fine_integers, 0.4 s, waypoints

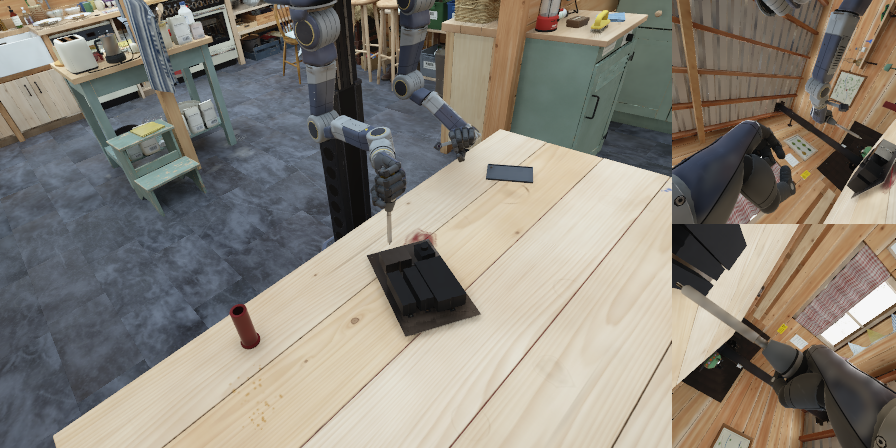R 491 -431 1033, 17 -98 1, 98 17 0, 0, tips 36 63 103, 20 35 70, 5 34 70, -9 31 64, -24 37 55. L 412 18 911, 62 -75 -23, 13 38 -92, 3, tips 18 -34 107, 18 -60 108, 6 -44 74, -10 -40 66, -22 -39 60. Base. Camera 1029 -937 1562, -63 46 -62, 66 74 -12
49119,-43113,103323,10776,12801,-10777,0,3558,6300,10299,1975,3550,6996,550,3415,6965,-899,3115,6409,-2374,3717,5474,41203,1795,91056,-3519,20390,-14260,301,1759,-3405,10658,1822,-6035,10805,641,-4376,7435,-982,-4026,6614,-2165,-3890,5951,0,0,0

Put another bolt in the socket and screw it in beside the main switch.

49435,-43662,102923,10841,12916,-10784,0,3446,6564,10178,2045,4354,5709,459,4421,6079,-978,4009,4918,-1991,4456,5083,41651,1396,90856,-3491,20457,-14192,292,1753,-3420,10658,1818,-6012,10802,638,-4385,7454,-982,-4028,6626,-2137,-3912,5858,6586,-8214,18
